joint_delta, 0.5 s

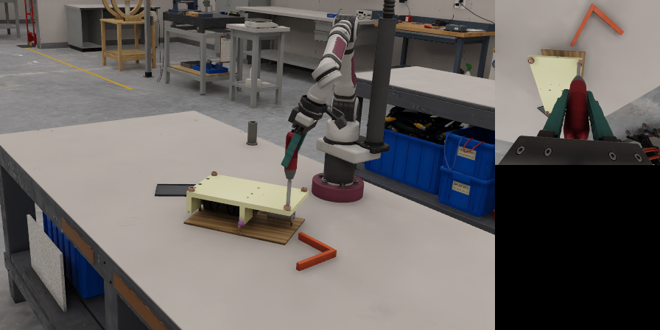R joints -38 25 89 -45 83 82, 378 187 233, 17 -30 -94, 87 50 0, 33. Camera 1306 1280 699, -56 -77 -32, -81 58 4

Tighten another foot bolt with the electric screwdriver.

R502473507494520485467
